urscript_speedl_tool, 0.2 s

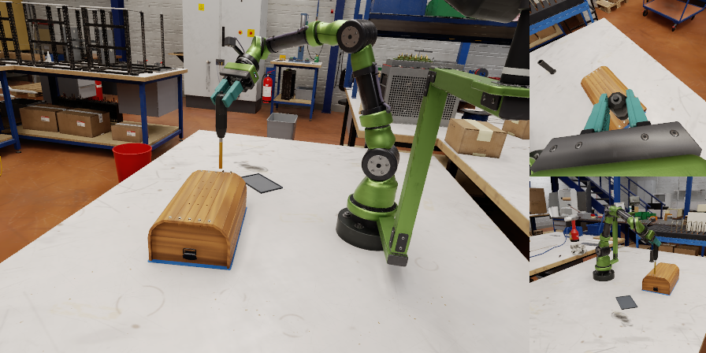R -107 167 960, -44 62 -65, -83 0 56, 31. Camera 493, 2 37 93, 100 -7 0

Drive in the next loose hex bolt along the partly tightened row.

speedl(in_tool([-0.014, -0.023, -0.001, 0.00, 0.00, 0.00]), a=5)
rq_move(255)
